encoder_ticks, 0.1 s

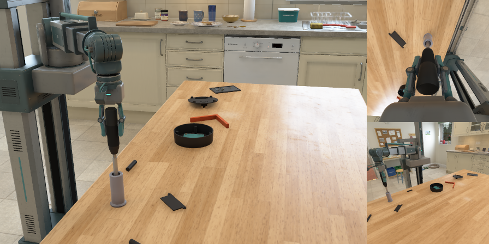R joints 51 94 106 105 0 -93 27, 477 -522 235, 1 -2 -100, -98 -21 0, 33. Torso joints 685. Base. Camera 947 -1537 674, -24 90 -36, 97 25 -2
2623,3118,106,105,2043,991,2357,33,685,0,0,2048

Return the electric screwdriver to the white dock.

2623,3084,105,105,2043,1025,2357,23,685,0,0,2048
